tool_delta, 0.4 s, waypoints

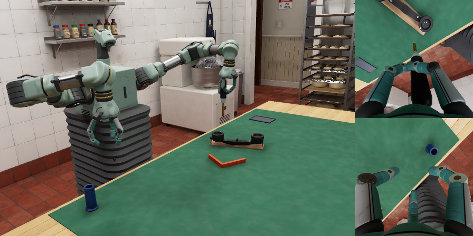R -265 403 1060, 0 100 0, -82 0 57, 70, tips 0 -43 145, 37 21 145, -37 21 146. L 247 394 1671, -9 99 6, -70 -2 -71, 30, tips 0 -10 136, -7 -17 142, -41 3 143. Base. Camera 671, -1 30 95, 100 5 0

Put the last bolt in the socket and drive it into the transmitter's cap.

R500499501500500500499t500500500i500500500m500500500 L501500498499500499486t500492493i480533473m544498484 B501443500
